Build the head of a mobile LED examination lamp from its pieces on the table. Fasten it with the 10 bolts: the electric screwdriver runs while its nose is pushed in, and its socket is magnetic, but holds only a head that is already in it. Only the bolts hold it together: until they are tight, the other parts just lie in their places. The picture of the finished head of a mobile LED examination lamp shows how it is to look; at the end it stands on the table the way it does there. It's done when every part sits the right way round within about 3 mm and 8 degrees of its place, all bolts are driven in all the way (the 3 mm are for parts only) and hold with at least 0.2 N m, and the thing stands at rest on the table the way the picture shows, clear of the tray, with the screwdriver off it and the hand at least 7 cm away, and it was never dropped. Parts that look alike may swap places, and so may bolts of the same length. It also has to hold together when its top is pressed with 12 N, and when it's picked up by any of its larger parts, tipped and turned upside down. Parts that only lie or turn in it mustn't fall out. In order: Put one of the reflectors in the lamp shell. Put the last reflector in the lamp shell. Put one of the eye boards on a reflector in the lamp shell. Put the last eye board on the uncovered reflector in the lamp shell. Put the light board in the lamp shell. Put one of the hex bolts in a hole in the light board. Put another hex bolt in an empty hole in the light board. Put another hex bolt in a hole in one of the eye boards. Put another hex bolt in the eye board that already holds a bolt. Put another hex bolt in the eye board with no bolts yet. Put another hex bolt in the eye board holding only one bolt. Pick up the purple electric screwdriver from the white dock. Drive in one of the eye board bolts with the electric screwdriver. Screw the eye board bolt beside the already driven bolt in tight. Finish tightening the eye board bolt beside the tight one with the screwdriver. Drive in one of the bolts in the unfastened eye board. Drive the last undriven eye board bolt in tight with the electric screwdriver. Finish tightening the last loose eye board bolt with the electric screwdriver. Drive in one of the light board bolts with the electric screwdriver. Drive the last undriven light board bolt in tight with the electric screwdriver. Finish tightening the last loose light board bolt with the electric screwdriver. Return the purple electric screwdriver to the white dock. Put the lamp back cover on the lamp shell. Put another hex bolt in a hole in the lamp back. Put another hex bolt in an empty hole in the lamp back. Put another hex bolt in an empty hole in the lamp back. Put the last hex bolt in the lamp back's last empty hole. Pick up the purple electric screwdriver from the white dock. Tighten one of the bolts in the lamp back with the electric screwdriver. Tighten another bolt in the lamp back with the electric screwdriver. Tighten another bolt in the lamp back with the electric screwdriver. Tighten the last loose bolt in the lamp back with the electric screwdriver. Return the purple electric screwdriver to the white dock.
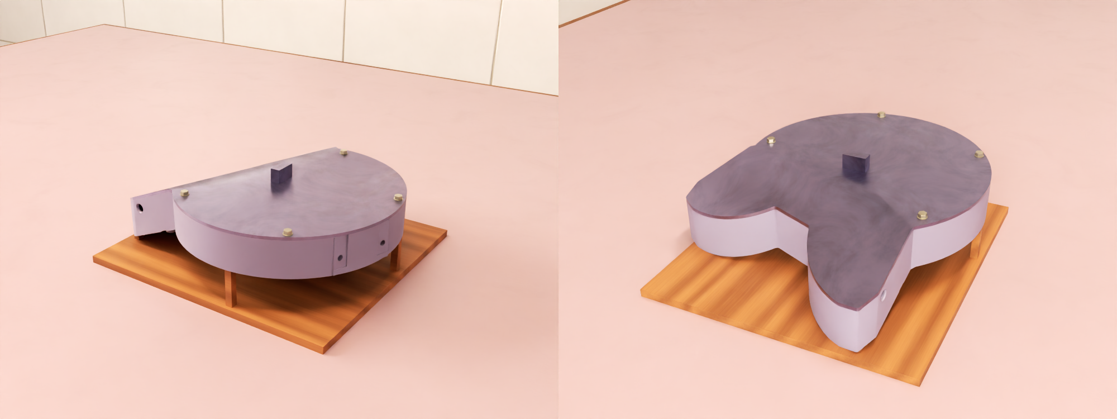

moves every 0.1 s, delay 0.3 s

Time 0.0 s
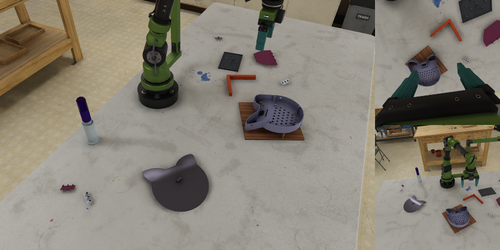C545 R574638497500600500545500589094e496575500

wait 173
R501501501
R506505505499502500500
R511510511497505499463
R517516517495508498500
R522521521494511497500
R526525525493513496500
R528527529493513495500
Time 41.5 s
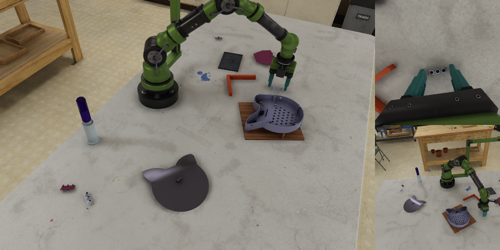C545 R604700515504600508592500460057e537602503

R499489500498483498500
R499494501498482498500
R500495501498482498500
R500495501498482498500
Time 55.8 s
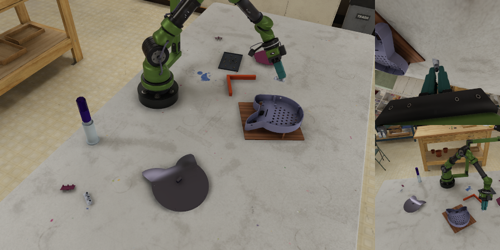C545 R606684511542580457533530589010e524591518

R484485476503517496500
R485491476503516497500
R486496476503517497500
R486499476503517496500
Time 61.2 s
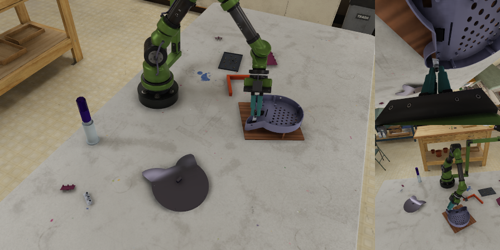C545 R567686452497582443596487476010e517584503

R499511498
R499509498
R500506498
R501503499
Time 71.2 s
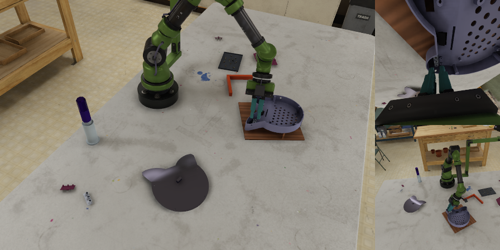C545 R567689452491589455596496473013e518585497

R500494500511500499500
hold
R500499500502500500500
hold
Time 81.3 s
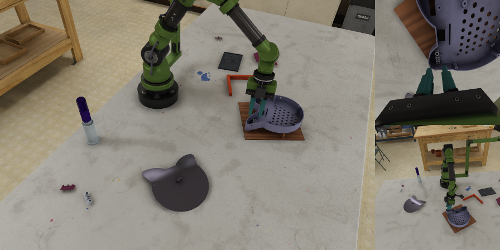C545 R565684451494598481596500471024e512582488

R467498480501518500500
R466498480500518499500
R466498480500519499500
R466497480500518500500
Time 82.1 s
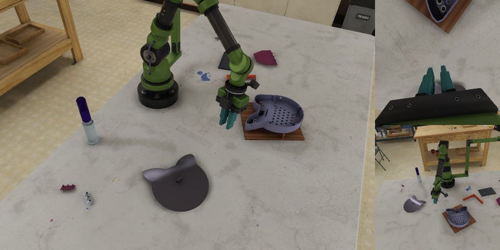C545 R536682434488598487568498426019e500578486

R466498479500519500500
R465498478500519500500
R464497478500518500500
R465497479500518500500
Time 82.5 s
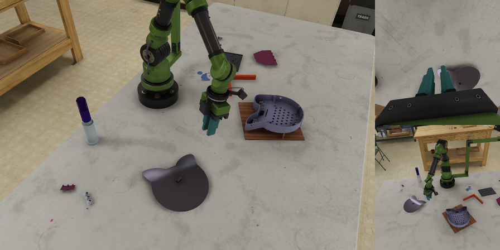C545 R523681427487599491548498412019e497577484

R465497480500518499500
R465497480500518499500
R465496480500518500500
R464497480500518500500
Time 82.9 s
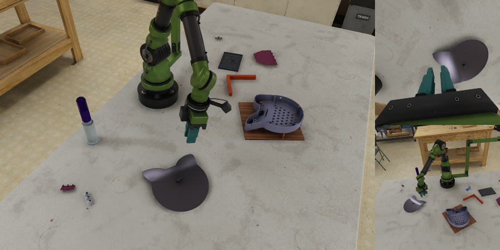C545 R505680416485599496518498402019e495578479

R465498480500518500500
R466498480500518500500
R465498479500518500500
R465497479500518500500e493509478
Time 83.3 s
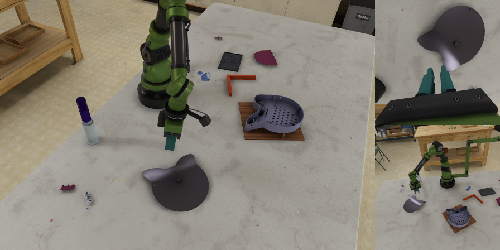C545 R489678407486599500490499401019e494580473

R464497480500518500500
R464498480500518500500
R465498480500518500500
R465497479499518500500
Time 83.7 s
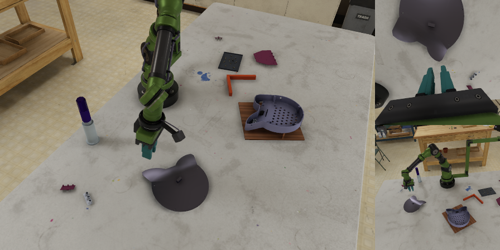C545 R474677398487599504462499407019e493584464

R465496479499519500500
R465497479500519500500
R465499478500518500500
R465501478500518500500
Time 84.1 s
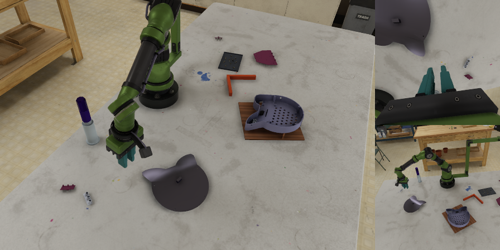C545 R460676391489599508441500419019e489590453

R466504480500518500500e482529475
R468511484500517500500e485532475
R473519488500513500500e490532479
R482525494499508500500e498527484
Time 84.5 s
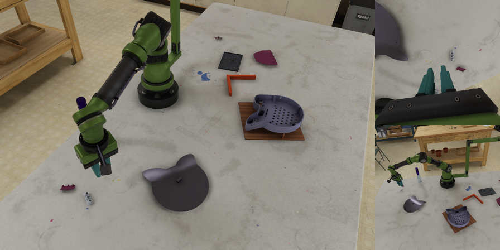C545 R442675380492599511418500442019e481600441

R491526499499504500500e506521489
R497522501
R499516501500500501500
R500508501
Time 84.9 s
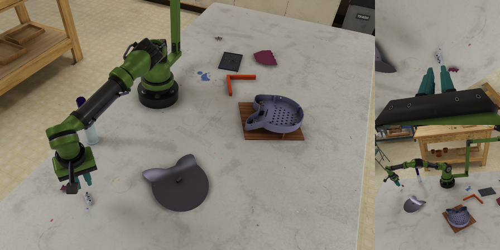C545 R431683375495599513408501460019e476614432

hold
hold
hold
hold
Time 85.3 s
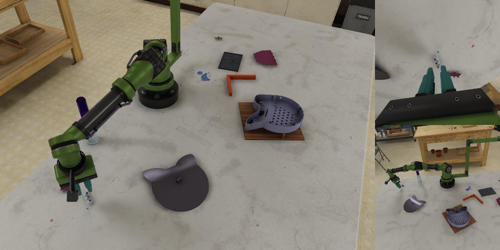C545 R430690376495599513408500461019e478618430

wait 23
R500501500501500501500
R500502502504501506500
R502504503506502511500
R503505503507502514500
R502504503508502515500
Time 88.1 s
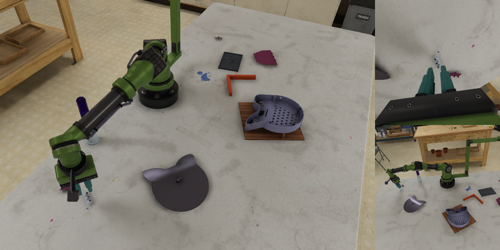C545 R430690376494599513408499461019e478618430

R502504503508502514500
R502505503508502514500
R503506504508502515500
R502507504507502513500
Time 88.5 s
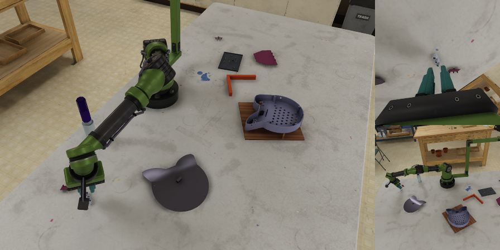C545 R431692377476594524408486463019e485624428

R498512503505501509500
R495515503502500505500
R495512502501500502500
R496508501
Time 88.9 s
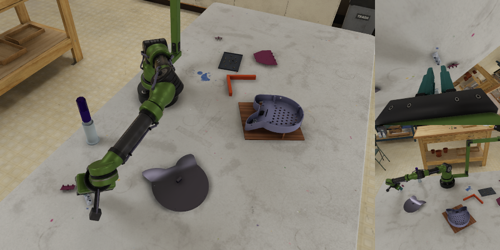C545 R432695379458584536412471463019e490633427

R497505500
R499504500
R499503500
R499502500
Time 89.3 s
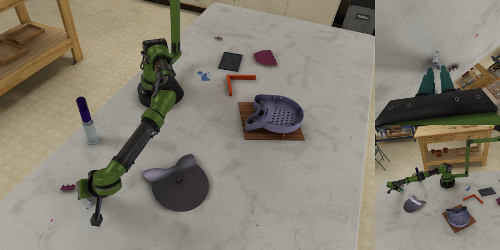C545 R430700379454580538413468463019e490637426

R499502500
hold
hold
hold
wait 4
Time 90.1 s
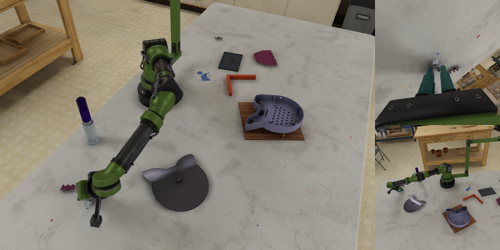C545 R430701379455581538413468463019e490638426

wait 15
R499501500
R499500500
hold
hold
R499500500500500500490
hold
hold
hold
R500500500500500500497
hold
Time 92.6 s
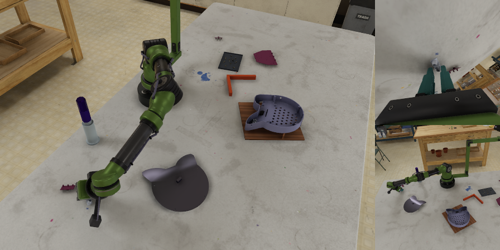C545 R429701379455581538413468463012e490638426

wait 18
R500495500
R501487500
R503479502501498499500
R508474505501493497500
R513475508502489495500
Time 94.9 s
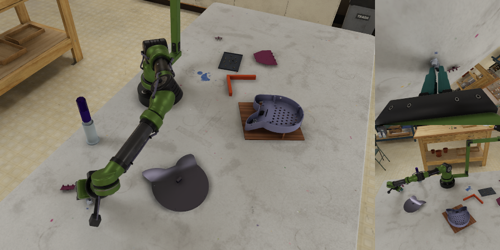C545 R429699379454581538413468463010e490637426

R516481510503486493500
R518487512503484493500
R519491512503484493500e521477517
R519493511504484493500
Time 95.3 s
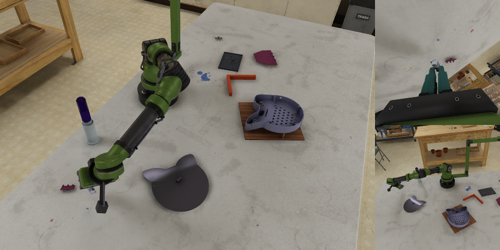C545 R433689382455582534416474452010e495628429

R518494510504484494500
R519496510503484494500
R520497510503483494500
R521498510503483494500
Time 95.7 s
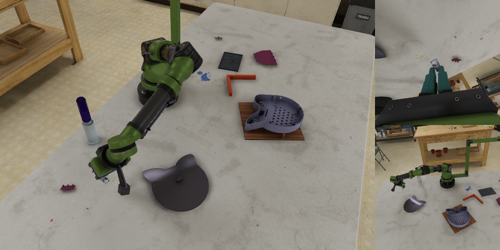C545 R442685387456586527429485431010e503617436

R521498510503484494500
R520498510503484494500
R520499510504483494500
R521499509504483495500
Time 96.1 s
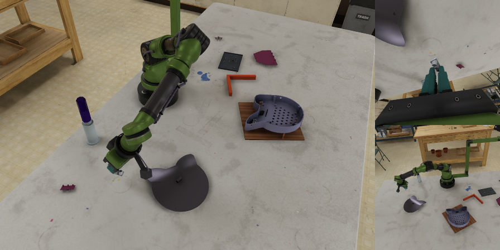C545 R450684391458589519448494415010e508608444

R522498508503484495500
R523498508503484495500
R523499507503483495500
R524499507503483495500
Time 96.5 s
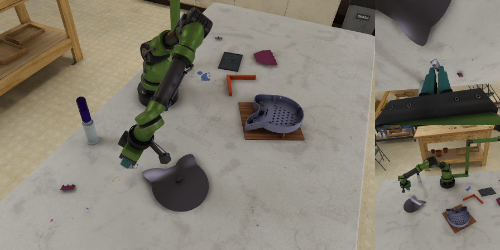C545 R460683395462591513472502404010e510600452

R524499507503483495500
R524499507503483495500
R524499507503483495500
R524499506502483496500
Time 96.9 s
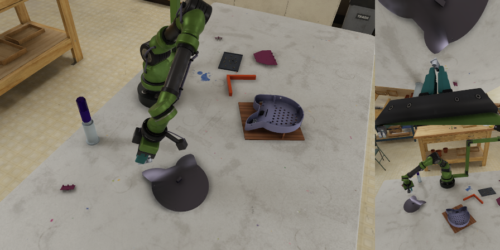C545 R470682399466594507498507400010e510594460

R524499506502483496500
R525498506502483496500
R525498507503483496500
R525498507503483496500
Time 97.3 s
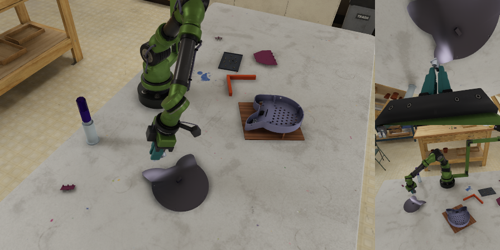C545 R481682401471596502525510404010e509589466

R524498506502483496500
R523498506502483496500
R522499506502483496500
R522499505502483496500
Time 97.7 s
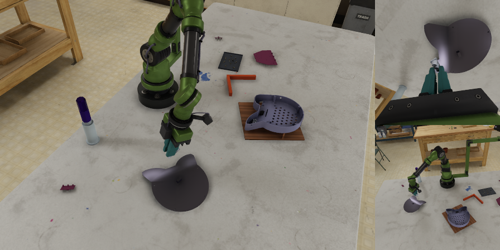C545 R492681404477597499550511414010e507585471

R522498505502482496500
R521498506501482496500
R521498507501483497500
R517498506501486497500
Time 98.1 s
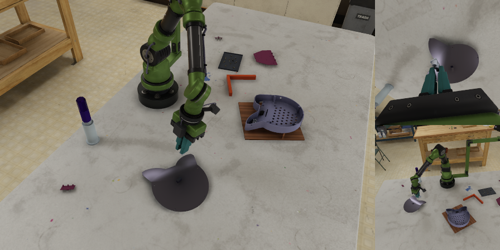C545 R502681407483598496571510431010e505583474

R508499503
hold
R500500500500500500500
hold
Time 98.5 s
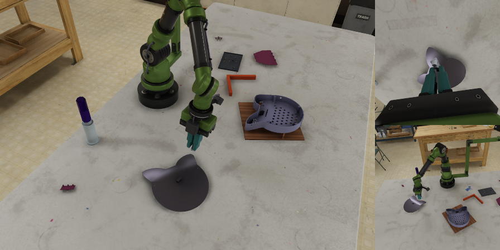C545 R510680409489599494586507449010e502581476

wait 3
R501500501500499500500
R508499504501493499500
R516498507501486498500
R519498508501483497500
R520498509501482497500
R519498509501483497500
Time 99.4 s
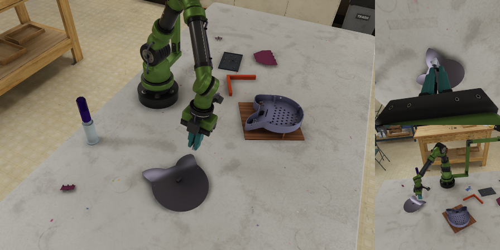C545 R511680410490599494588506453010e502581477

R518499509501483496500
R518500510501482496500
R518499510500482497500
R517498510500483497500
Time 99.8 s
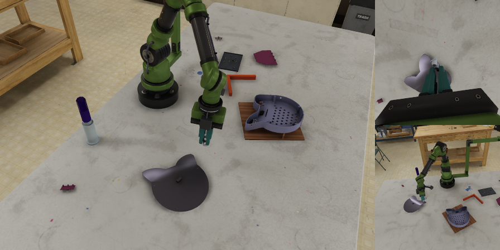C545 R520679413496600493597503478010e500579479

R517498510501483496500
R516498510501482496500
R515497511500482497500
R515498512500483497500
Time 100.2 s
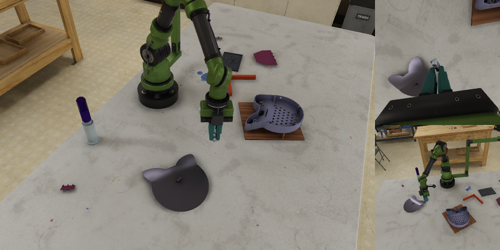C545 R528678418502600494600498505010e498578480

R516499512500483496500
R515499512500482496500
R515498513499482497500
R515498513499483497500
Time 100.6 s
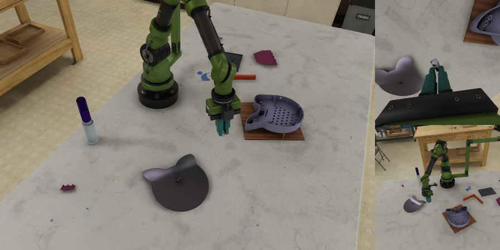C545 R535677423509600496595493532010e497578482

R515498513500483496500
R514498513500483496500
R513498514499482496500
R513498515499482496500
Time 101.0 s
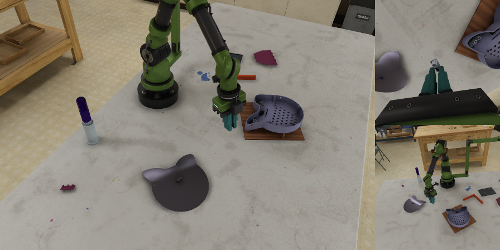C545 R542677428515599498582489556010e496577483

R513498515499483496500
R513498514499483496500
R513498514499483496500
R512498515499483496500
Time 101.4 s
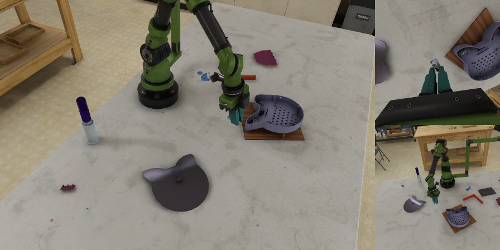C545 R548676434521598502563485576010e495577483

R511498516499483495500
R511498516499483495500
R512498516499483496500
R512499517499482496500
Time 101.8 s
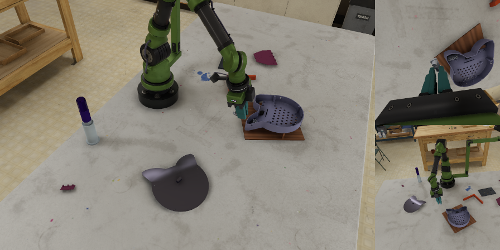C545 R553675441526596506540484590010e494576484

R511499518499482495500
R510499517499483495500
R510498516499483494500
R511498516499483494500
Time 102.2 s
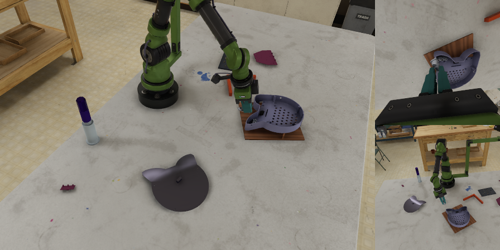C545 R559674448530595512513484598010e494576484

R511498517498483495500
R511498517498484495500
R511498517499484494500
R511499518499483494500
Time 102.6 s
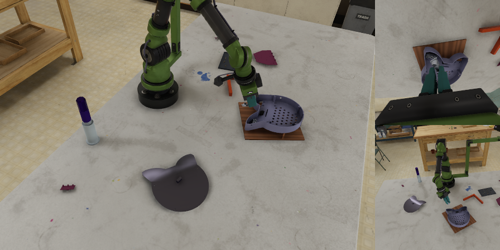C545 R563673455534592518486485598010e494576484

R511499518498483494500
R511499518498483493500
R510499518499484493500
R509500518499484493500
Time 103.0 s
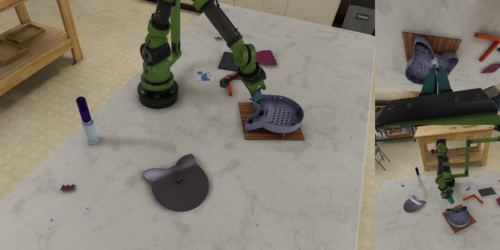C545 R567673462536590524464490593010e495576484

R510501518499483493500
R510502518498483493500
R509503518498484493500
R509507518499484493500
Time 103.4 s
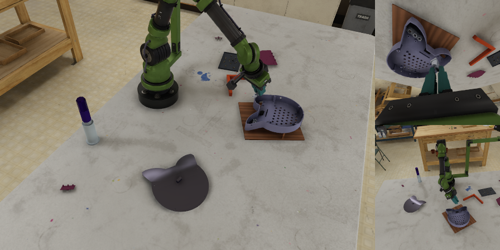C545 R572672470538587531441497580010e496577483

R509511517499484493500
R508517514499487494500
R506522510500491495500
R502522505
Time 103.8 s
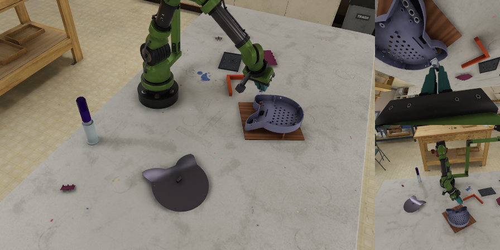C545 R577674479538584540420507560010e499579480

R500518502
R500511500
R500504499499500500500
hold
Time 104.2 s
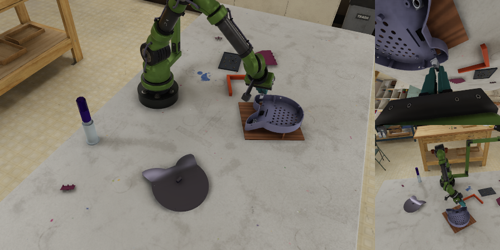C545 R580683483537581545413513548010e504583474

hold
hold
hold
hold
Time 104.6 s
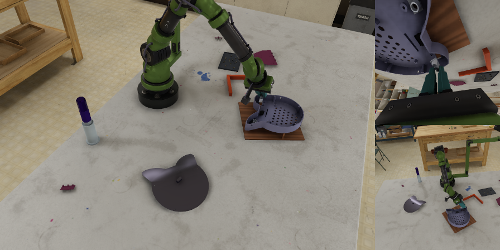C545 R580686483537582544413514548010e505584473

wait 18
R500503501
R500507501
R500511502500501500500
R501513501499501500500
R501512501
R502511502
